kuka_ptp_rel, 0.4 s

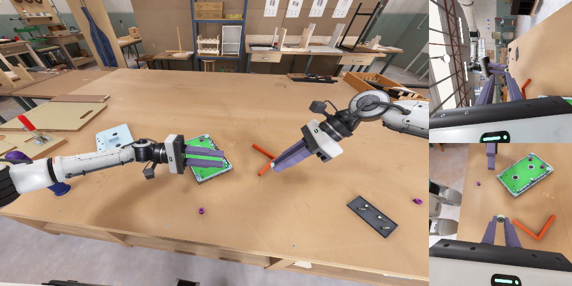R joints 100 53 -105 95 -55 65 -47, 473 -158 136, -6 54 -84, 98 -14 -16, 21. L joints 61 52 -86 93 -4 49 -13, 449 33 165, 0 -100 -1, -17 1 -99, 32. Torso joints 299. Base. Camera 152 11 513, 72 9 -68, 13 -99 0

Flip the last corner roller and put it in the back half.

R: PTP_REL {A1 -14.80, A2 1.49, A3 10.02, A4 2.16, A5 15.55, A6 -11.50, A7 -15.40}
R: GRIP(16.2)
L: PTP_REL {A1 -0.06, A2 -0.03, A3 0.03, A4 -0.08, A5 -0.01, A6 0.05, A7 -0.03}
